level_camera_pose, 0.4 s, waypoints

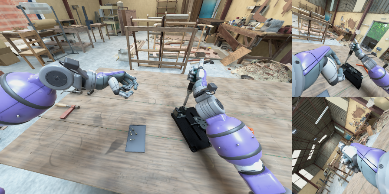R 186 208 442, -63 -15 76, 77 -13 62, 0, tips 54 100 78, 22 35 61, 5 32 59, -12 29 55. L -38 228 277, 77 58 -28, -38 6 -92, 4, tips 18 -33 106, 18 -62 108, 6 -43 74, -10 -40 66. Base. Head 10 42. Camera 515, 0 67 74, 100 0 0
R546552360437485576577487562000t500500500i500500500m500500500r500500500 L490557319577558472462506408004t500500500i500500500m500500500r500500500 B500500500 E500500

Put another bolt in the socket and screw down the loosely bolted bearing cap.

R546553360437486576577487562000i500502498m500504497r500503497 L490557319577558472462506408005m500500499
